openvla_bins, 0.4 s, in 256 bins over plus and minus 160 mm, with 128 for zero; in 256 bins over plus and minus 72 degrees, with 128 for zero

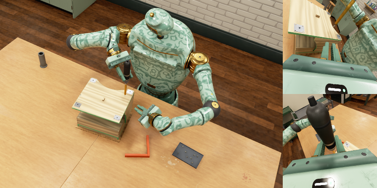R -69 -81 1463, 46 88 -11, -83 38 -42, 31. L -16 74 1547, -60 -36 71, 68 -70 22, 10. Camera 1442, 8 -66 -75

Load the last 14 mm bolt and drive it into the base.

151 116 161 127 129 129 51 179 165 146 141 154 66 23
